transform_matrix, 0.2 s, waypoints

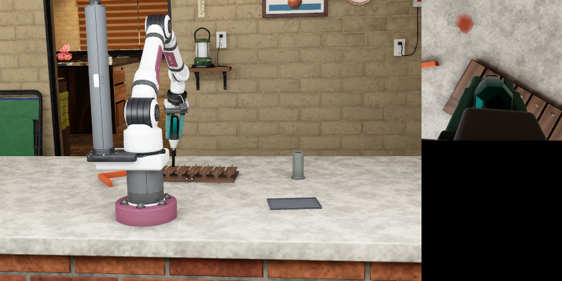R 507 7 142, 31 16 -94, 36 -93 -4, 34. Camera -1460 -347 487, 98 11 -18, 11 -99 -2
matrix: 0.880 0.359 0.310 0.507 0.324 -0.932 0.161 0.007 0.347 -0.041 -0.937 0.142; gripper: 0.034

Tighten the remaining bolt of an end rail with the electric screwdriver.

matrix: 0.887 0.357 0.292 0.505 0.328 -0.933 0.146 0.007 0.325 -0.034 -0.945 0.145; gripper: 0.000
